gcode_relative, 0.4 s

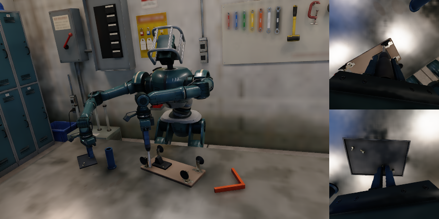R 513 -362 15, 0 0 -100, -48 -88 0, 9. L 548 35 166, 2 -1 -100, -86 -51 -1, 35. Base. Camera 1493 541 677, -87 -36 -32, -35 93 -10

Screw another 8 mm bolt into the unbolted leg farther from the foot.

T1 G91 G1 X0.0 Y0.0 Z0.0 A0.0 B0.0 C0.0 S0.5
T2 G91 G1 X0.1 Y0.6 Z-0.8 A0.0 B0.0 C0.0 S0.0
